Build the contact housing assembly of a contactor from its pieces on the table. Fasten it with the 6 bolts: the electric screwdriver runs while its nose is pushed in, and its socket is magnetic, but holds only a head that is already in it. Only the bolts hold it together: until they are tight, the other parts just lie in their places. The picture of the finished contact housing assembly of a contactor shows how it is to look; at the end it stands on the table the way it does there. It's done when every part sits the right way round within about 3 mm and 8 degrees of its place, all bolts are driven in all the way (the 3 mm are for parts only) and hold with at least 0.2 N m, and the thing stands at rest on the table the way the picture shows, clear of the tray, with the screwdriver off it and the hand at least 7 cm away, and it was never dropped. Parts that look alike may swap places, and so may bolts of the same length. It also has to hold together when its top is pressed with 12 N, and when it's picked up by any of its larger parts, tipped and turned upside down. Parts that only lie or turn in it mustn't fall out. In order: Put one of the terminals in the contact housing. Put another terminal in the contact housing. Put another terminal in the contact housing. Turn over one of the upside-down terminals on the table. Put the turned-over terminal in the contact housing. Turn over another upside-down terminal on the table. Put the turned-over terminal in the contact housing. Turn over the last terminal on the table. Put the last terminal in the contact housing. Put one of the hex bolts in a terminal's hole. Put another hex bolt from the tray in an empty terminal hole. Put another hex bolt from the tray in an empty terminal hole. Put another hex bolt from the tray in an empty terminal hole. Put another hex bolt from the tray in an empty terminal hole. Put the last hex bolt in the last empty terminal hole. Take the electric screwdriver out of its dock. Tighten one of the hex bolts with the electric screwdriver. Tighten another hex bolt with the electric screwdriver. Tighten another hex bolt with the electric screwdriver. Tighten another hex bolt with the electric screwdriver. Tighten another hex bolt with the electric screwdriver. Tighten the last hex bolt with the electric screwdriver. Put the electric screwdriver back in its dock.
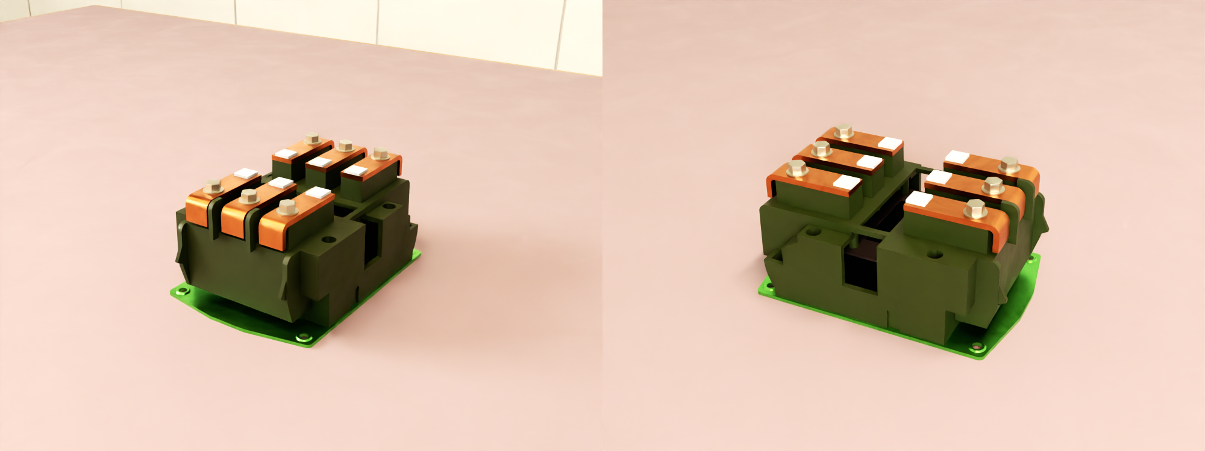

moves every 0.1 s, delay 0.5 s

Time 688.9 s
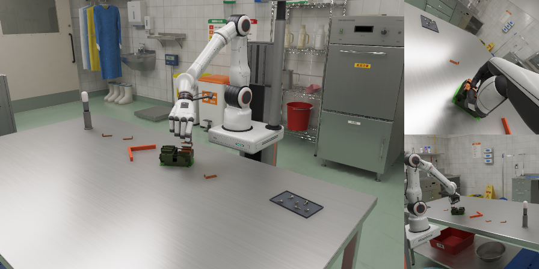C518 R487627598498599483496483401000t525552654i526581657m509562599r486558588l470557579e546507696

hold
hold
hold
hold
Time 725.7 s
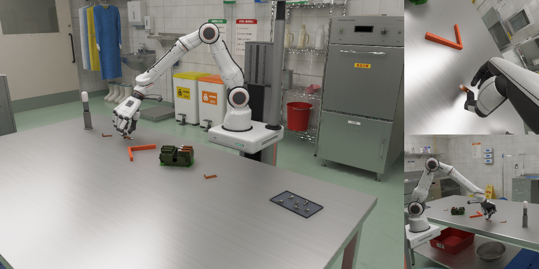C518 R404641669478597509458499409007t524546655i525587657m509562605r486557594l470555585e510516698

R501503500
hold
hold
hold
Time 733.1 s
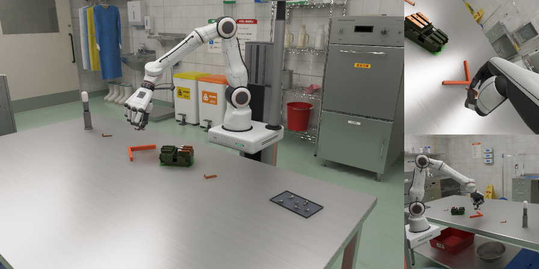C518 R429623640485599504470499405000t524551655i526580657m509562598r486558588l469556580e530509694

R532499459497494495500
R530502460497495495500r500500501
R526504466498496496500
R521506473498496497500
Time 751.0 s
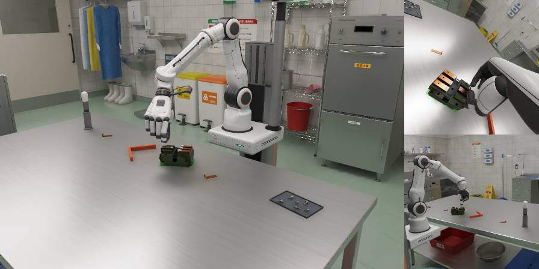C518 R463623596500600497490497401002t524550655i526584657m509562605r486557593l470555584e533510686

R513498493491503511500
R516499488494503512500t500498500
R518500484498503514500
R523502478504503516500
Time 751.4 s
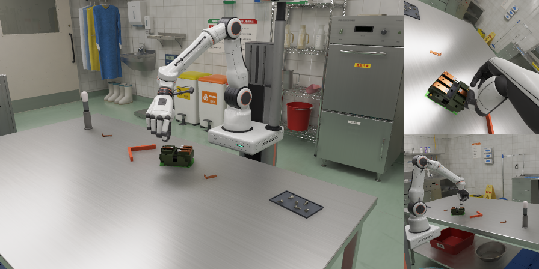C518 R465621594496599490489489401002t524550655i526584657m509562605r486557593l470555584e538509690

R527502473509502516500
R529503471513502515500
R530505470515502514500
R527505471516502511500
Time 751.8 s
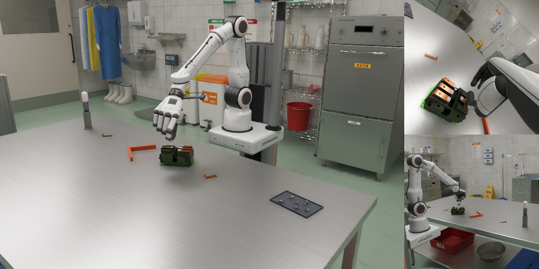C518 R470620589478595479488476404007t524546655i525587657m509562605r486557593l470555584e545508695

R523505475516502506500
R518506480516502501500
R513505484514501496500
R509503486512500491500
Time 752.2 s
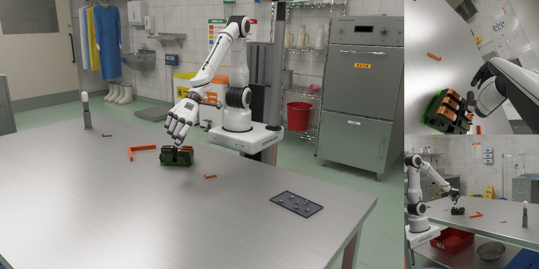C518 R480622578456590495488489401007t524546655i525587657m509562605r486557593l470555584e545508690

R508502487511500488500
R507503488510499485500
R506504488508498482500
R504504489506496479500
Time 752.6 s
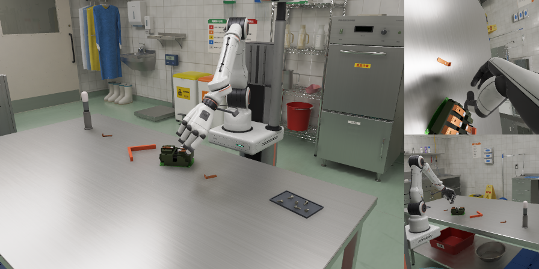C518 R488624570450585516485509402007t524546655i525587657m509562605r486557593l470555584e543510679

R503504490504495477500
R503505491500494475500
R503506491497493474500
R502507492494493474500
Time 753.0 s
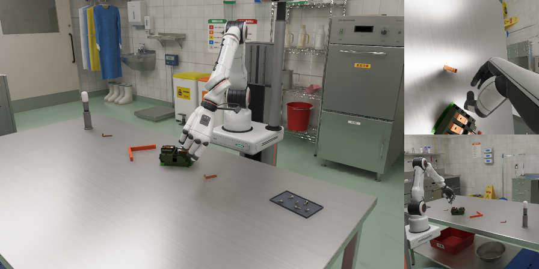C518 R494627564466588533490531406007t524546655i525587657m509562605r486557593l470555584e538516664

R501508493491494474500
R501510495489495474500
R501511496488496476500
R500512497488498480500
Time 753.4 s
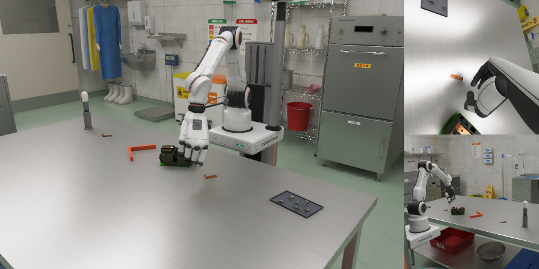C518 R498629560491593537507537408007t524546655i525587657m509562605r486557593l470555584e532520657

R499512499491500485500
R499510501495501491500
R499508502498501495500
hold
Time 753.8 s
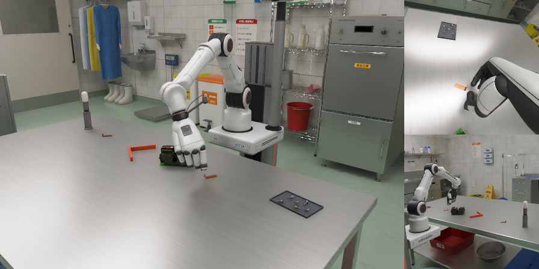C518 R502633555526593526531517407007t524546655i525587657m509562605r486557593l470555584e518530649

R499501501
hold
hold
hold
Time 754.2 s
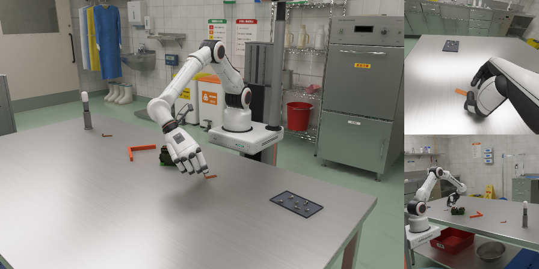C518 R503638553543589516534500406007t524546655i525587657m509562605r486557593l470555584e512534647

hold
hold
hold
hold
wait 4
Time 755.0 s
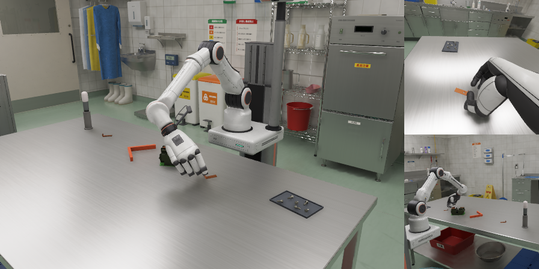C518 R503638553544588516534500406007t524546655i525587657m509562605r486557593l470555584e512535647

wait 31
R503502503
R506506504499499500500
R507509504
R505509503
R503507502
R501505502
R500502501
hold
hold
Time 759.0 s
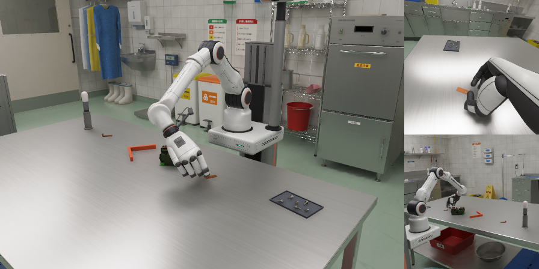C518 R505642554544589515535499406007t524546655i525587657m509562605r486557593l470555584e512535647

R500499501
hold
hold
hold
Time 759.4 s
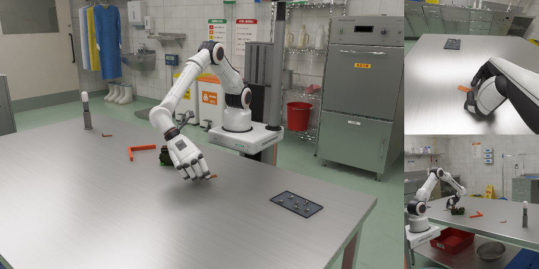C518 R506644555544588516535499406007t524546655i525587657m509562605r486557593l470555584e512535646

hold
Rt500504500i501496500
Rt500506500i501494500
hold
Rt500504500i500494500
Ri500494500
Rt500500499i500497498
Rt501504496i502494495m500500496r500500497l501501497
Rt501508495i502491494m500500495r500500496l501501496
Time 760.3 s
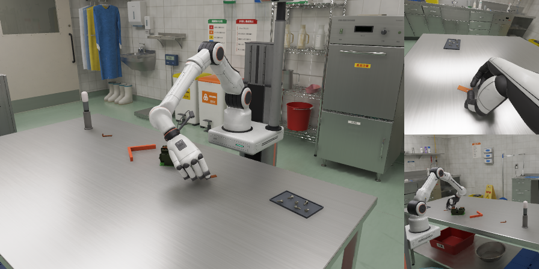C518 R506644555544589515535499406001t524550655i526583657m509562605r486557593l470555584e512535646

R500498501t501510495r500500496
R500494501499501503500t501511495i501491496m500500495r500500496l501501496
R500490502498502508500m500500496r500500496
R501487503496506514500m500500496r500501496l500501497
